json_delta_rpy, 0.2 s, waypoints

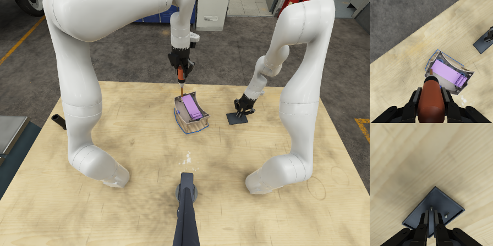R 449 -299 34, -16 13 -98, -64 -77 0, 8. L 497 46 289, 0 0 -100, -55 -83 0, 36. Camera -93 3 810, 51 2 -86, 5 -100 0

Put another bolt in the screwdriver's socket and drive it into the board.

{"right": {"position": {"x": -0.1, "y": 0.0, "z": -3.8}, "rotation": {"roll": 0.0, "pitch": -0.1, "yaw": 0.6}, "grip": 0.11}, "left": {"position": {"x": -0.2, "y": -0.1, "z": -1.2}, "grip": 0.24}}
